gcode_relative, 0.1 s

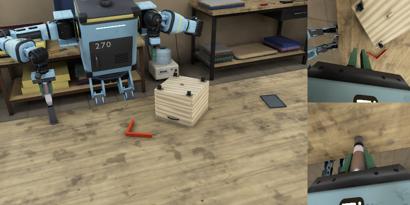R 342 -408 938, 0 0 -100, -1 -100 0, 32. L 424 161 1065, 0 -1 -100, 99 -13 0, 12. Base. Camera 1882 -319 1622, -84 27 -47, 33 94 -5

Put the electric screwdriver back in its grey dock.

T1 G91 G1 X-0.4 Y0.1 Z-1.7 A0.0 B0.0 C0.0 S0.0
